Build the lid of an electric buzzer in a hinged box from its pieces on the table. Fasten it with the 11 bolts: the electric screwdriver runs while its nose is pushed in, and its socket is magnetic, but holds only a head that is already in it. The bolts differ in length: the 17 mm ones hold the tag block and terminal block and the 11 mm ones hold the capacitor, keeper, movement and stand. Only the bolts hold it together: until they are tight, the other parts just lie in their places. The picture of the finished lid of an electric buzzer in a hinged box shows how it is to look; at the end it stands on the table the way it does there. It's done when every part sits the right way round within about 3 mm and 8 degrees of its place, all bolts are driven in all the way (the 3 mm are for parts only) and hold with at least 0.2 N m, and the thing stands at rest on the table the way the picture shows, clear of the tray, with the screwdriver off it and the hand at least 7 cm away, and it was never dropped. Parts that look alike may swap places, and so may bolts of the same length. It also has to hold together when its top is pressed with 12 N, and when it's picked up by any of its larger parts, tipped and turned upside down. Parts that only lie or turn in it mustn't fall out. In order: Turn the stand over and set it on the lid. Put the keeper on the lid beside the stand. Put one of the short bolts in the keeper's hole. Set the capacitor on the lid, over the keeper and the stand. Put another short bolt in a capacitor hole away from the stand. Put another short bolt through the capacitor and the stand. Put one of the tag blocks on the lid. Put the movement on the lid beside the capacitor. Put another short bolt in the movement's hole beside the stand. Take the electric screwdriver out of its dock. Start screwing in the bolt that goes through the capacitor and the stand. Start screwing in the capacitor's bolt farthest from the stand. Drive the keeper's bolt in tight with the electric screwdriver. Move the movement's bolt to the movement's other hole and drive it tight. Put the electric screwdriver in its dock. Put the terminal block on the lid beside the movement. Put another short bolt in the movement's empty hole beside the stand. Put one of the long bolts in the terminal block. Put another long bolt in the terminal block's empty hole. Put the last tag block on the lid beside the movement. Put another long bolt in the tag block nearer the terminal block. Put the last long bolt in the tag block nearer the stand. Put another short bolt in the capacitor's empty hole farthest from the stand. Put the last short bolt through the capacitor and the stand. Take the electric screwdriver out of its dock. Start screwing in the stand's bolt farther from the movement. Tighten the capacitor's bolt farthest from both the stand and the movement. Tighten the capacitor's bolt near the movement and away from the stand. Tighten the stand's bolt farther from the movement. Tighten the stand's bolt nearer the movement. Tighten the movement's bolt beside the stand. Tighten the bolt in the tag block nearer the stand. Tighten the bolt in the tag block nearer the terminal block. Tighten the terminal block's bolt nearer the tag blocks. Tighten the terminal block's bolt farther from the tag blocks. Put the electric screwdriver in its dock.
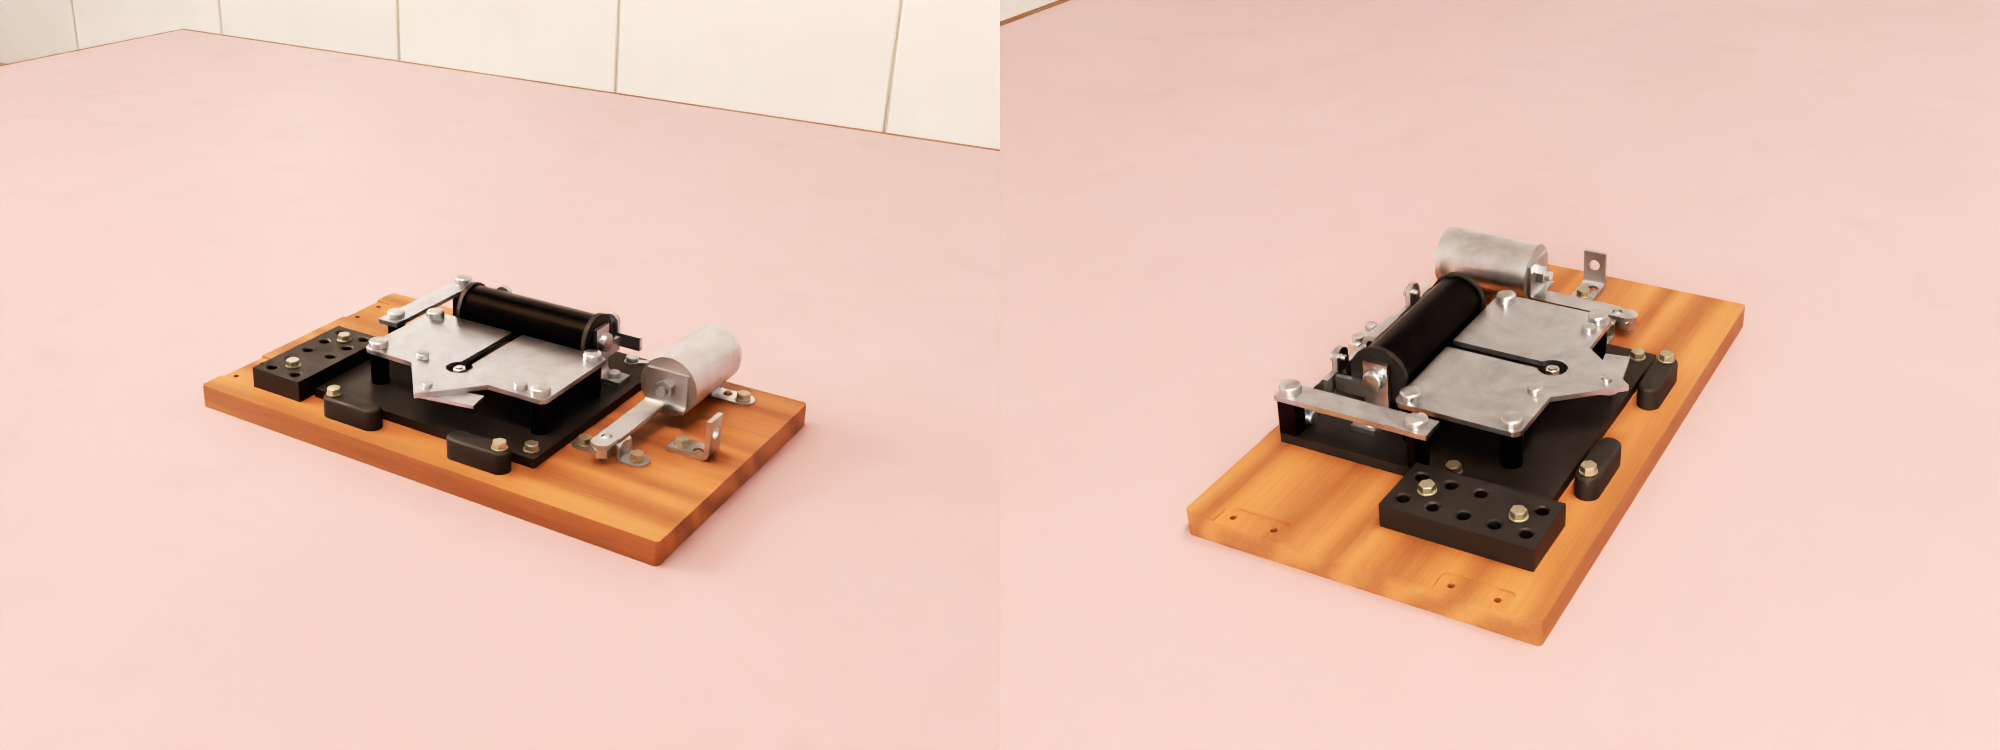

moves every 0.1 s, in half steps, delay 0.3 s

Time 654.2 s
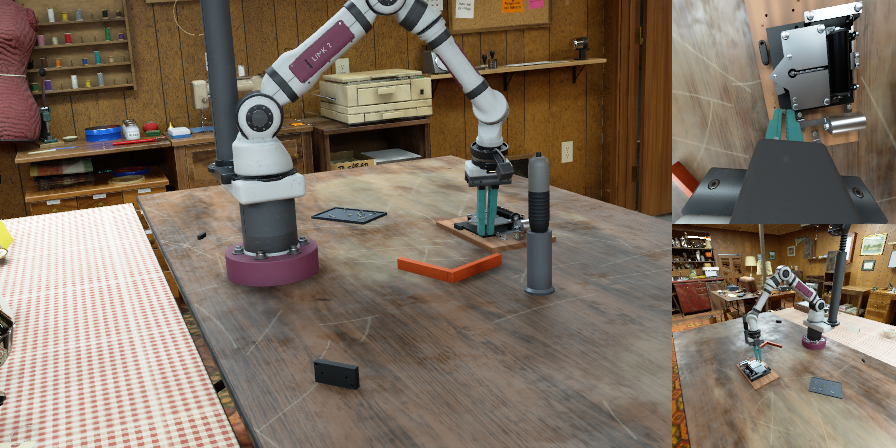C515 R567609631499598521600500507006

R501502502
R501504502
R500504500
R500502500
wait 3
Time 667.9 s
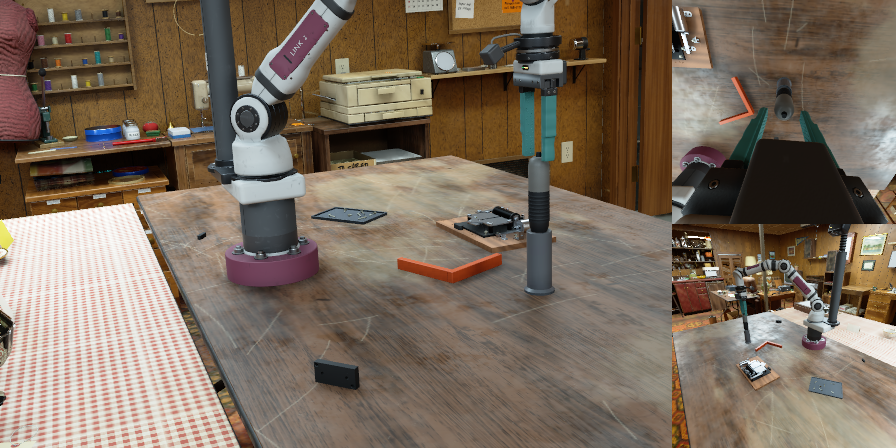C515 R575559559500600499528499404048

R501550502498500501500
R500540500
R500528500
R500518500
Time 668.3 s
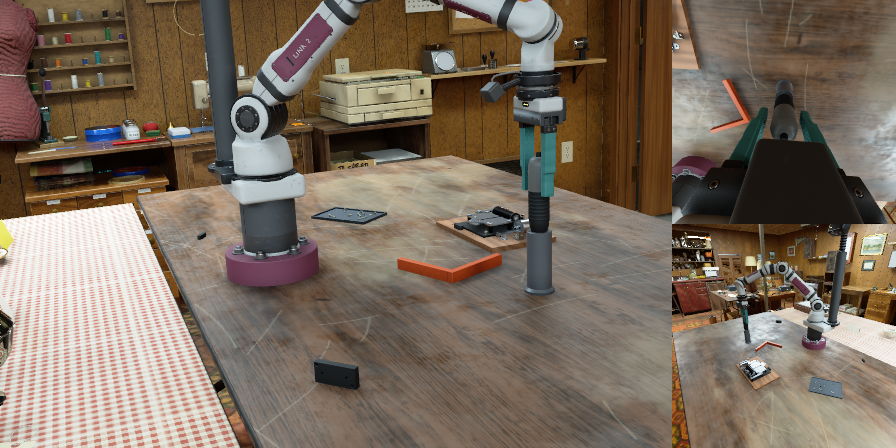C515 R574573558500600499528499404048

R500510500
hold
hold
R500498500500498500460
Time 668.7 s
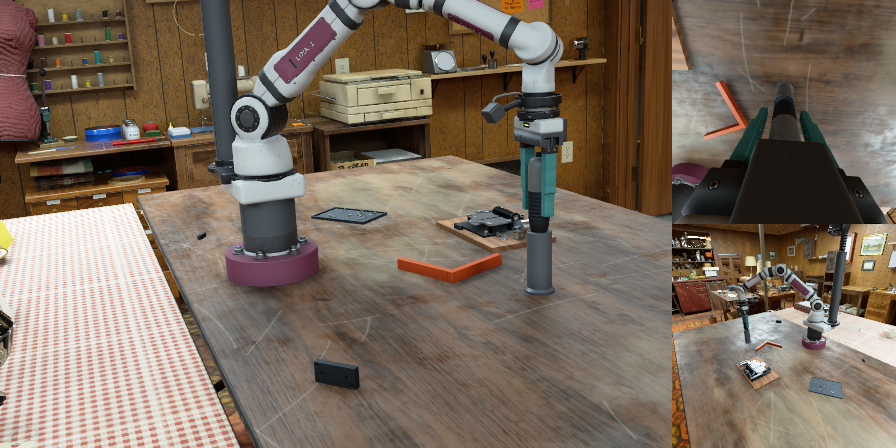C515 R574581559499600499528499404048

R500498500500498500460
R500500500500500500460
R500500500500500500490
R500500500500500500490
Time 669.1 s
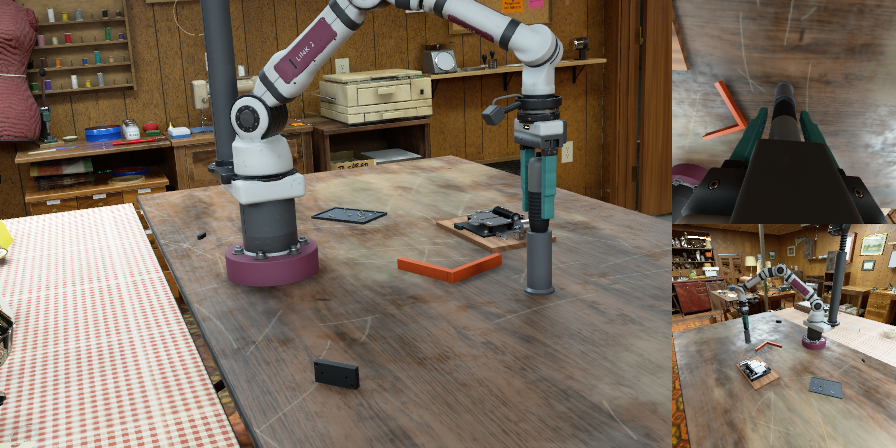C515 R574582559499600498528499404048

R500500500500500500490
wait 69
R501496502
R501490502
R501480502
R500468500
R500456500
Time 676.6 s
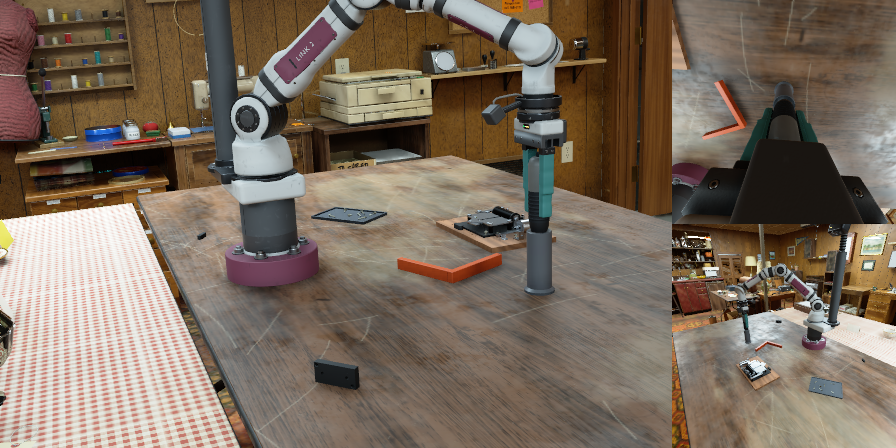C515 R574582559499600498529499404033

R503448500
R503448500
R503446500
R502446499
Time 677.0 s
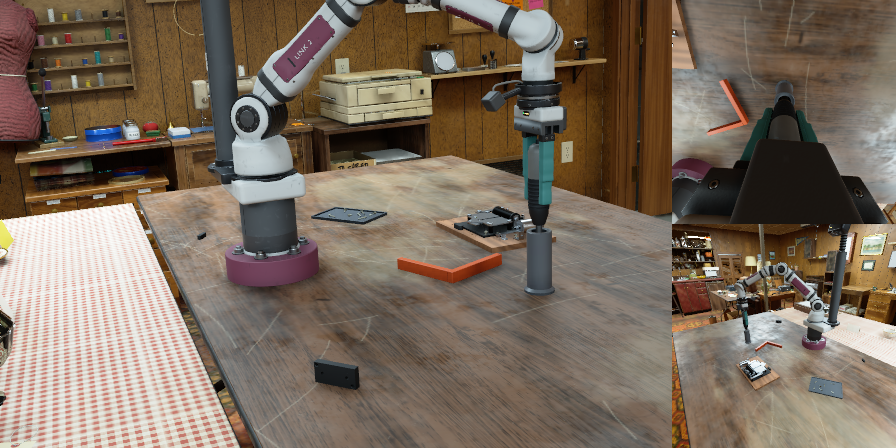C515 R575575559500600498529499404033

R500446500
R498448501
R499448506500502500500
R499458528500510500500
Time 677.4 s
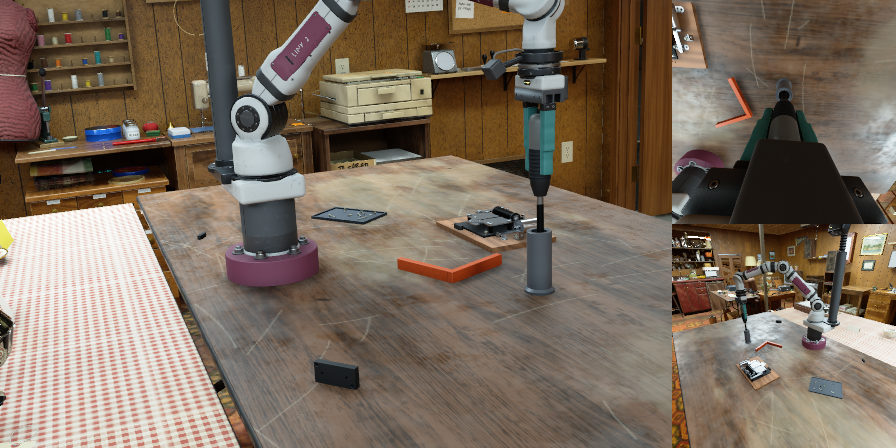C515 R575564559500600498529499404033

R500472557500520500500
R498486576500526500500
R497500584502528499500
R496512585502530499500
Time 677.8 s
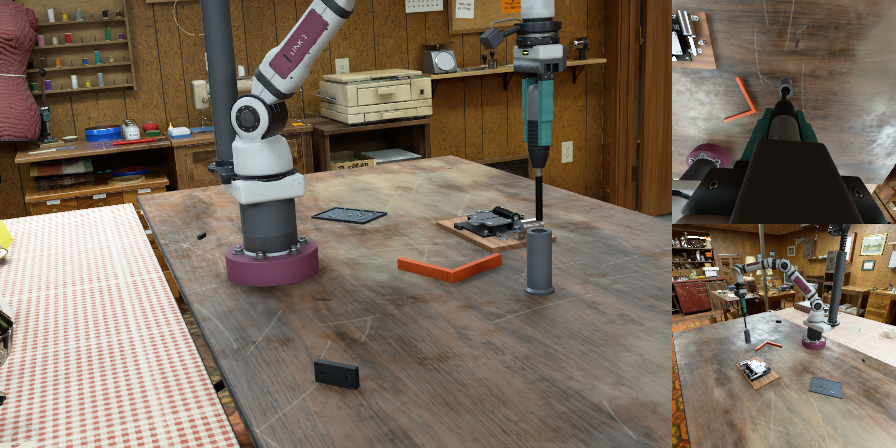C515 R575553562500600498526499403033

R494520584503530500500
R494526584503530500500
R494530584503530500500
R492532580502532499500
